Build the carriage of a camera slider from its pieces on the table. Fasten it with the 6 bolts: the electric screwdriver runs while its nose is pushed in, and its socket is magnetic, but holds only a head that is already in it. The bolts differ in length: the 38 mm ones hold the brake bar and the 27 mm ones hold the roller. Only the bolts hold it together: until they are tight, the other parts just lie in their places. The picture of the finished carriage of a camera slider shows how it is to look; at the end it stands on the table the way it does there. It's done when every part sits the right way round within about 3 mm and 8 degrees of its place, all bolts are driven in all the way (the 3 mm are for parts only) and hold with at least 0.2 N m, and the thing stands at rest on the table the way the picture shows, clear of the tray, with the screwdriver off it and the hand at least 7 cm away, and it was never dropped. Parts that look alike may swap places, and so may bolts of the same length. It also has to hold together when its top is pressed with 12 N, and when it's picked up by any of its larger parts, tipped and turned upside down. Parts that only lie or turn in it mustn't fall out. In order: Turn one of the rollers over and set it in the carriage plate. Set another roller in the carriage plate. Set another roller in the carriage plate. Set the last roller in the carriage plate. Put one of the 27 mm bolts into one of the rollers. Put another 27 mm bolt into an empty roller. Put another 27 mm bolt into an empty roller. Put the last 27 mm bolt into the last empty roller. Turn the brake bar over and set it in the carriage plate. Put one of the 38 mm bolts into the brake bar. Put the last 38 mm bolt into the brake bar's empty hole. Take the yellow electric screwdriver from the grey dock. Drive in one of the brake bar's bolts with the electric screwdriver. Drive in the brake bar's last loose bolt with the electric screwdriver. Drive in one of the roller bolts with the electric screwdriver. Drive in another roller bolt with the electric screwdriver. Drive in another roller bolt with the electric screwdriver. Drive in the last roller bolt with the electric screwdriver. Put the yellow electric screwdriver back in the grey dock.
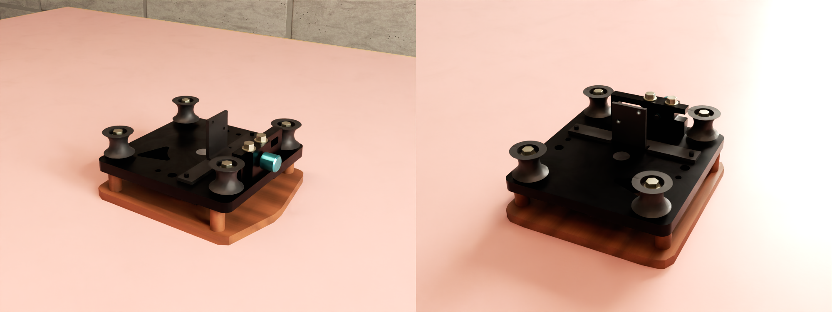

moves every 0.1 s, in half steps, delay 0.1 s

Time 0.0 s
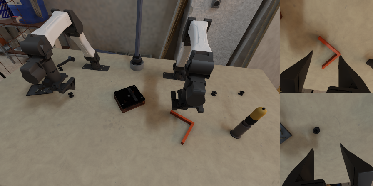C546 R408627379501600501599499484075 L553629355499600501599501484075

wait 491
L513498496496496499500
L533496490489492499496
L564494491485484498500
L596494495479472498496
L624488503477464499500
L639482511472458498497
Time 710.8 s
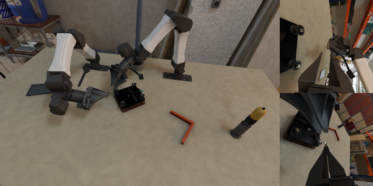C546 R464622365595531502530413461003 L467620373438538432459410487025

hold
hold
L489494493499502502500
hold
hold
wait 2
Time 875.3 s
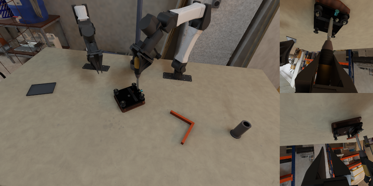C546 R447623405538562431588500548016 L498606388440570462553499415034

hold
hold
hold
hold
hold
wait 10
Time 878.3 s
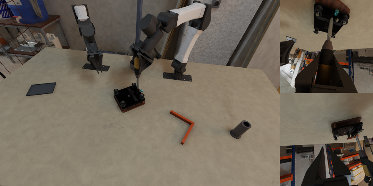C546 R446623405537562431588501548016 L498606388440570462553499415034

hold
hold
hold
hold
hold
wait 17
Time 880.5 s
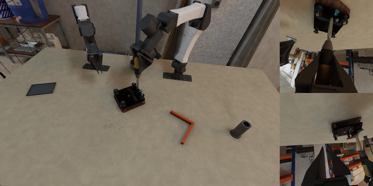C546 R446623405537562431588501548016 L498606388440570462553499415034

hold
hold
hold
hold
hold
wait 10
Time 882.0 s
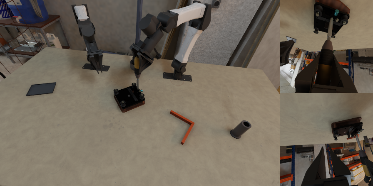C546 R446623405537562431588501548016 L498606388440570462553499415034

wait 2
L502494501
hold
L505494503
L506494505
L508494506499498504500
L511496507
L511496507
L511496509
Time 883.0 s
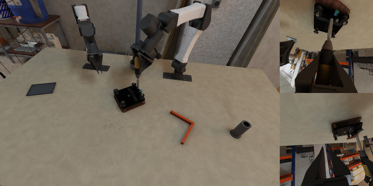C546 R446623405537562431588501548016 L499606388439570462553499415034

hold
L509496508
L503494503
L494488495497500503500
L489486491
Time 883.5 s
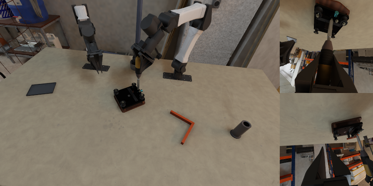C546 R446623405537562431588501548016 L499606389439569462553499415034

hold
hold
hold
hold
hold
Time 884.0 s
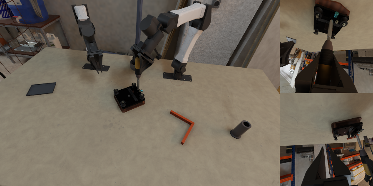C546 R446623405537562431588501548016 L499607389440570462553499415034

hold
hold
hold
hold
hold
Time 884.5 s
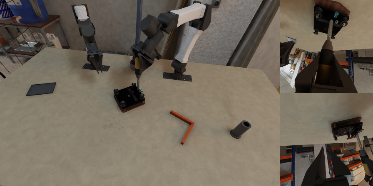C546 R446623405537562431588501548016 L499607389440570462553499415034

hold
hold
hold
hold
hold
hold
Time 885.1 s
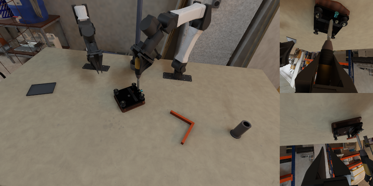C546 R446623405537562431588501548016 L499607389440570462553499415034

hold
hold
hold
hold
hold
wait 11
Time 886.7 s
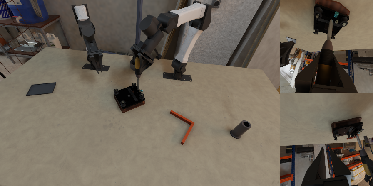C546 R446623405537562431588501548016 L499607389440570462553499415034

hold
hold
hold
hold
hold
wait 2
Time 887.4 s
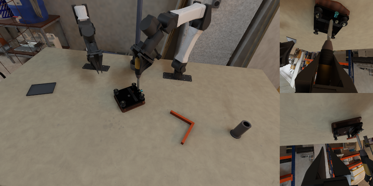C546 R446623404537562431588501548016 L499607389440570462553499415034

hold
hold
hold
hold
hold
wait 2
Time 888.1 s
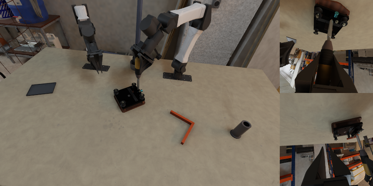C546 R446623404537562431588501548016 L499607389440570462553499415034

hold
hold
hold
hold
hold
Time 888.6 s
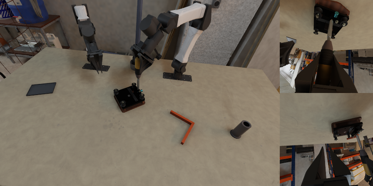C546 R446623404537562431588501548016 L499607389440570462553499415034

hold
hold
hold
hold
hold
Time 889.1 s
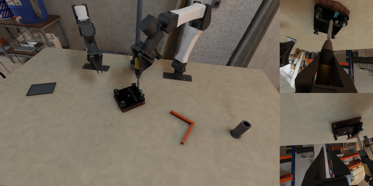C546 R446623404537562431588501548016 L499607389440570462553499415034

hold
hold
hold
hold
hold
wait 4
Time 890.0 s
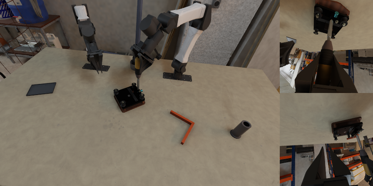C546 R446623404537562431588501548016 L499607389440570462553499415034

hold
hold
hold
hold
hold
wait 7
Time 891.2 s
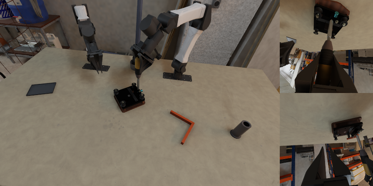C546 R446623404537562431588501548016 L499607389440570462553499415034

hold
hold
hold
hold
hold
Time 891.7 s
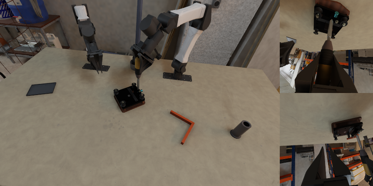C546 R446623404537562431588501548016 L499607389440570462553499415034

hold
hold
hold
hold
hold
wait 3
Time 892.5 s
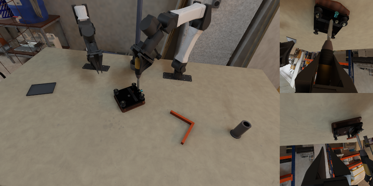C546 R446623404537562431588501548016 L499607389440570462553499415034

hold
hold
hold
hold
hold
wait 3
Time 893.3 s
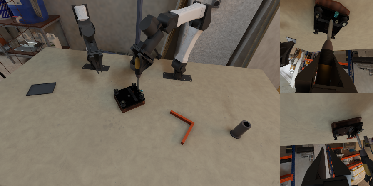C546 R446623404537562431588501548016 L499607389440570462553499415034

hold
hold
hold
hold
hold
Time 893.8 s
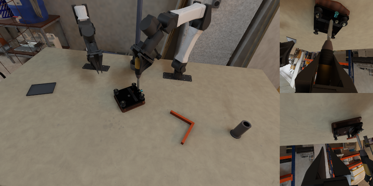C546 R446623404537562431588501548016 L499607389440570462553499415034

hold
hold
hold
hold
hold
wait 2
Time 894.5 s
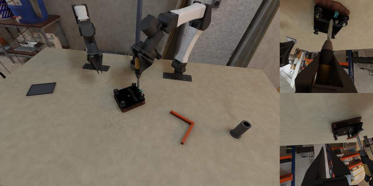C546 R446623404537562431588501548016 L499607389440570462553499415034

hold
hold
hold
hold
hold
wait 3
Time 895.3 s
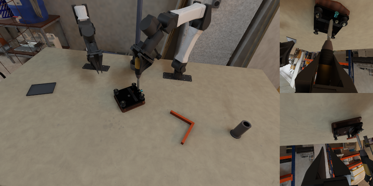C546 R446623404537562431588501548016 L499607389440570462553499415034

hold
hold
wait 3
L496488495496500501500
L502504499501502496500
L509520503505502488500
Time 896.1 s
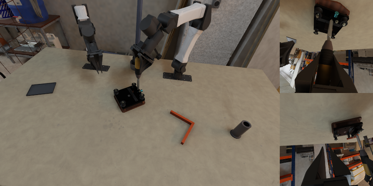C546 R446623404537562431588501548016 L499607389440570462553499415034

L517534509509502483500
L526546517514502477500
L534558523519502472500
L540568528523502470500
L540574530523502470500
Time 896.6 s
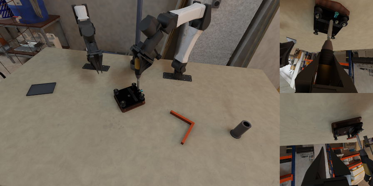C546 R446623404537562431588501548016 L499608388440571462552499415034

L543576533523500470500
L544580535524500468500
L544582535
L546582536
L546580536524498468500
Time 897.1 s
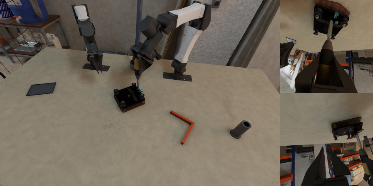C546 R446623404537562431588501548016 L499609389441571463552499415034

L548580536
hold
hold
L550580535524496468500
hold
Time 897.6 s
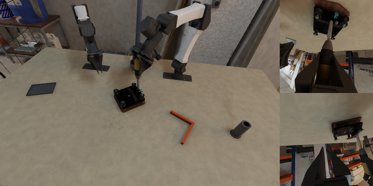C546 R446623404537562431588501548016 L499609389441572463552499415034

hold
L552578535
hold
L553578537
hold
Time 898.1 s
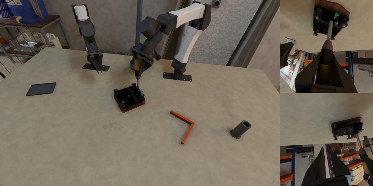C546 R446622404537562431588501548016 L499609388441572463553499415034

L553578537
hold
hold
L555576538
hold
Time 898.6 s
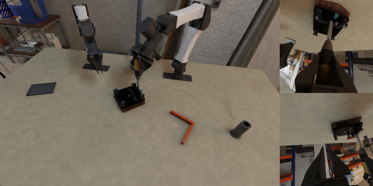C546 R446622404537562431588501548016 L499610388441572462553499415034

L556576540
L556578540
hold
L556578540
L556578540
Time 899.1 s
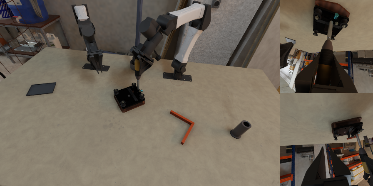C546 R446622404537562431588501548016 L499610389441571462553499415034

L556580540
hold
L557580539525496465500
L557582539
hold
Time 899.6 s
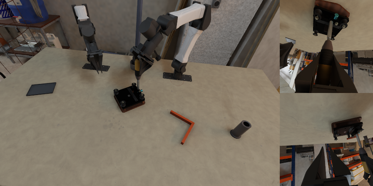C546 R446622404537562431588501548016 L499610389441571462553499415034

L558582541
hold
L560584541
hold
hold
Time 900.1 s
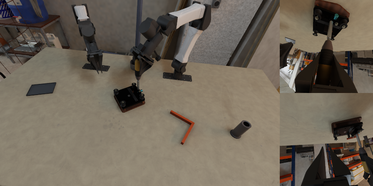C546 R446622404537562431588501548016 L499610389441571462554499416034

hold
L559582543
hold
hold
hold
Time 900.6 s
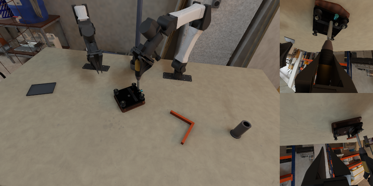C546 R446622404537562431588501548016 L499610389441571461555500416034

hold
hold
hold
hold
hold
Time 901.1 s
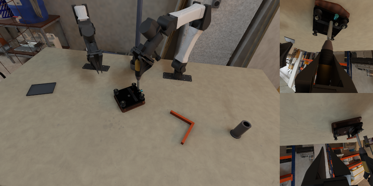C546 R446622404537562431588501548016 L499610389441571461555500416034

L556578540
L538554529517502474500
L517524516510504485500
L499494502501506498500
L485466490492506507500
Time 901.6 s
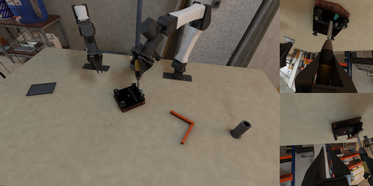C546 R446622404537562431588501548016 L499610389441571461555500416034

L478454482489506512500
L474444474484504517500
L470432469483504522500
L466422468480502525500
L464416469478502525500
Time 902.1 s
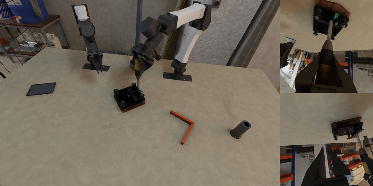C546 R446622404537562431588501548016 L499609388440570462554500416034

L464414469
L464410469479502527500
L464406469
L464402469477502528500
L464398469
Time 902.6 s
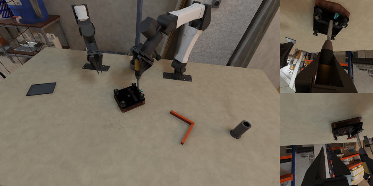C546 R446622404537562431588501548016 L499609388440571462554500416034

L464394469476502530500
L464398471
L470418476
hold
hold
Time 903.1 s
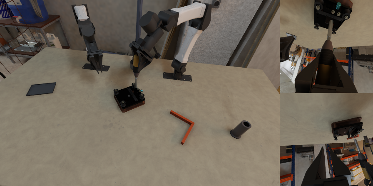C546 R446622404537562431588501548016 L497603386437566460553499415034

hold
hold
hold
hold
hold
hold
hold
hold
hold
hold
hold
hold
hold
hold
hold
hold
hold
hold
hold
hold
hold
hold
hold
hold
hold
hold
hold
hold
hold
hold
hold
hold
hold
hold
hold
hold
hold
hold
hold
hold
hold
hold
hold
hold
hold
hold
hold
hold
hold
hold
hold
L478440483
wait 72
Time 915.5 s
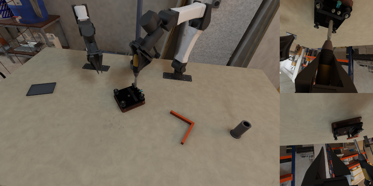C546 R446622404537562431588501548016 L497602386437566459553499415034

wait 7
L476450490489502512500
L472458498495502504500
L465458515499510502500
L458458535497518503500
L458462556496524507500
L464464569493528511500
L471466563490524515500
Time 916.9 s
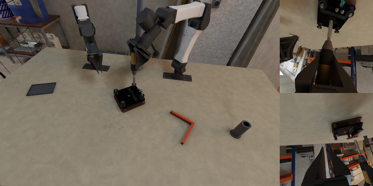C546 R446622404537562431588501548016 L493601390436568464549499413034

L476468547487520520500
L489478533486514523500
L497488518
L492488507
hold
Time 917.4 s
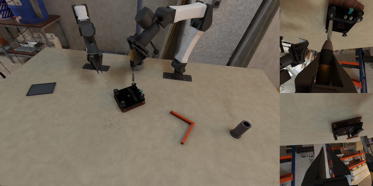C546 R446622404537562431588501548016 L493603399433568471540499408034

hold
hold
hold
L477456494489504520500
hold
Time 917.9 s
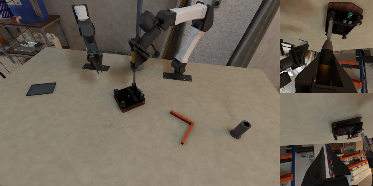C546 R446622404537562431588501548016 L493605400432568470539499408034

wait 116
L479460494
L474462491492500517500
L471464488494498514500
L468466484496498514500
hold
L466468483
L468464484
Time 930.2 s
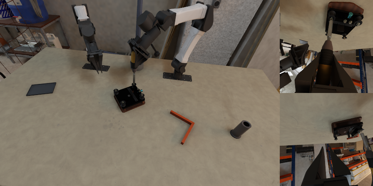C546 R446622404537562431588501548016 L493606400433568471539499408034

hold
L469454486
hold
hold
hold
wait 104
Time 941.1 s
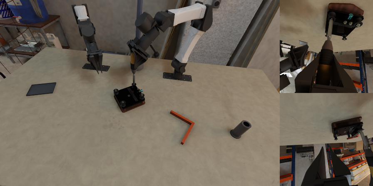C546 R446622404537562431588501548016 L493607399434569471540500408034

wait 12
L473460487492500517500
L475468486494500514500
L478474488493500512500
L478476488495500510500
L478480490
L481484491496500507500
L483484491496500507500
L483484492
hold
hold
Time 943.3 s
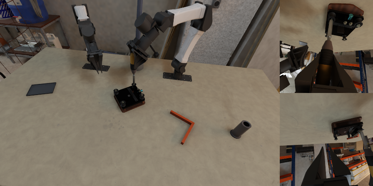C546 R446622404537562431588501548016 L492608399434570471540499408034

hold
hold
hold
hold
hold
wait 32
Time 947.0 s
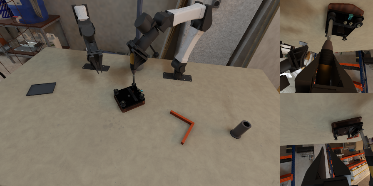C546 R446622404537562431588501548016 L492608399434570471539499408034

hold
hold
hold
hold
hold
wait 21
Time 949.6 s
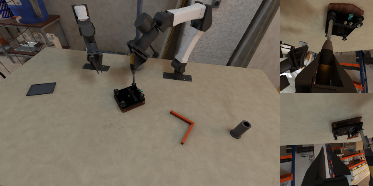C546 R446622404537562431588501548016 L492608399434570471539499408034

hold
hold
hold
hold
hold
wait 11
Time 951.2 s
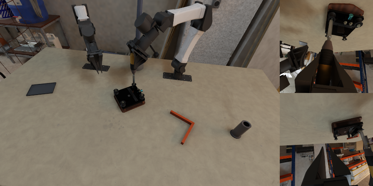C546 R446622404537562431588501548016 L492608399434570471539499408034

hold
hold
hold
hold
hold
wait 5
